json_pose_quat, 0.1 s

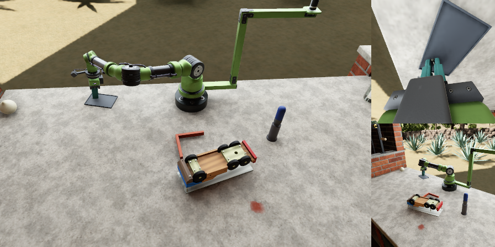R -66 -504 778, 4 -14 -99, 96 29 0, 11. Camera 1060 -115 1685, -70 6 -71, 7 100 1
{"arm": {"position": [-0.066, -0.504, 0.778], "rotation": [0.056, 0.595, 0.800, -0.043], "gripper": 0.011}}

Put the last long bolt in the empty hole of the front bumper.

{"arm": {"position": [-0.066, -0.503, 0.785], "rotation": [0.060, 0.595, 0.800, -0.043]}}
